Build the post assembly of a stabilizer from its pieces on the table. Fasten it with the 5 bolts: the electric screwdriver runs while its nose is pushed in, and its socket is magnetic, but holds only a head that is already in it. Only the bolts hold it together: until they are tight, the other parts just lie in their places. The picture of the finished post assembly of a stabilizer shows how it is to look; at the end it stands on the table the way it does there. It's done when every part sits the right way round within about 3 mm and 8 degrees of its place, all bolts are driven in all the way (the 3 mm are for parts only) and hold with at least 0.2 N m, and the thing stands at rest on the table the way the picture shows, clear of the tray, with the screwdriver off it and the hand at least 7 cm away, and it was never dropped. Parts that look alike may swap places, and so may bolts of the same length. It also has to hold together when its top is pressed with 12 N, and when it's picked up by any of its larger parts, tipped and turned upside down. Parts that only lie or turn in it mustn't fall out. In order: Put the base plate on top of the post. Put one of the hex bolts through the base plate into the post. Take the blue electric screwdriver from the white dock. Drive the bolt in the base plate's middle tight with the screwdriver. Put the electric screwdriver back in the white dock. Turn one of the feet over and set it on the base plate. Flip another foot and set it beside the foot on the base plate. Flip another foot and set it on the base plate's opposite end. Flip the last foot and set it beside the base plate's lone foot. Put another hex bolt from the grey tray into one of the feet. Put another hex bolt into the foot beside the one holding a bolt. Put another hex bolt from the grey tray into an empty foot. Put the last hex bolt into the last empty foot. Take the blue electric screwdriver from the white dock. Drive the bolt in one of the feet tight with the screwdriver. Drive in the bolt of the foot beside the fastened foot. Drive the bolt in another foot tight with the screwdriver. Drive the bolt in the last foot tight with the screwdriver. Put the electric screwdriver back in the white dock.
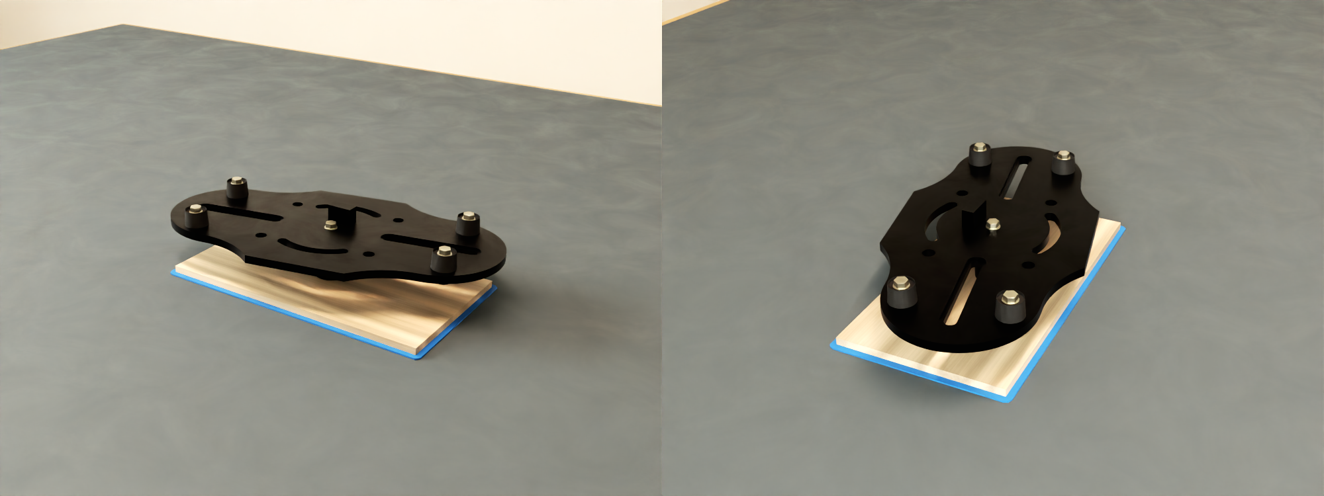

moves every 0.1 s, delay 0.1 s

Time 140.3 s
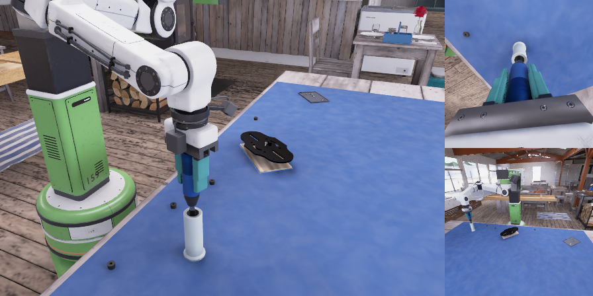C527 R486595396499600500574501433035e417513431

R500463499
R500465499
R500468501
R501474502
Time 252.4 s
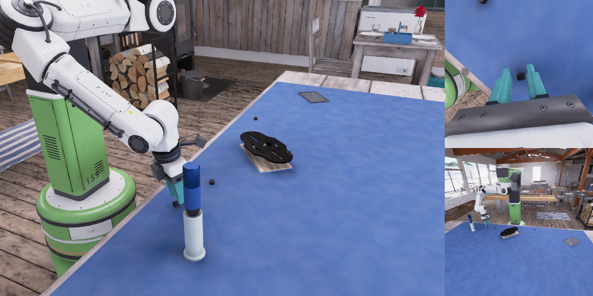C527 R473636440510599508558501418030e403525435

R499505498488500516500
R499506498492501511500
R499506499495501507500
R499504500e507507498
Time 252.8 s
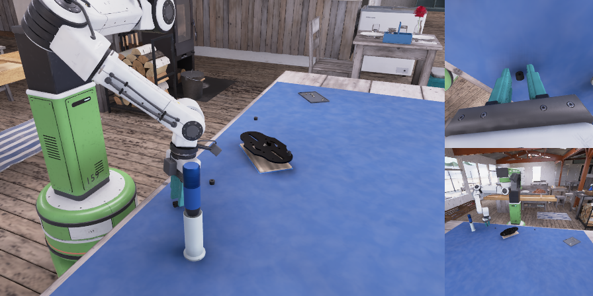C527 R473638439487599491557500418030e423524426

R499502500e498508501
hold
hold
hold
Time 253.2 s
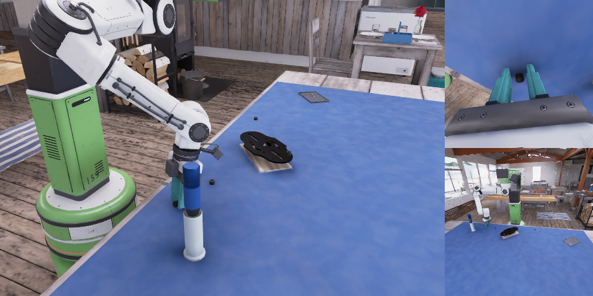C527 R473639439484598489557500418030e424527426

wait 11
R500500500
R501500501
R502501501
R502501501501499501500
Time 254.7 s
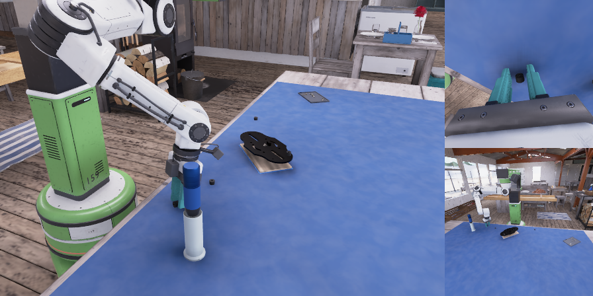C527 R473640439484598489557500418030e424527426

R501501501
hold
hold
R499500500500501500497
hold
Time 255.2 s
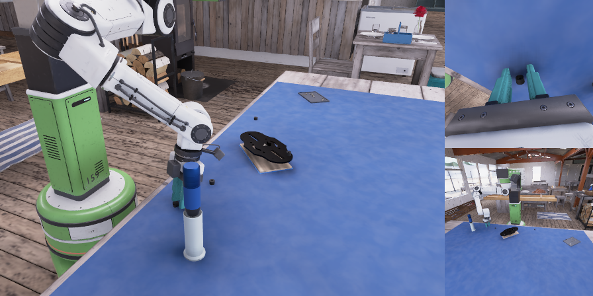C527 R474640439483598490558501418030e425527426

hold
hold
R500500500500500500497
hold
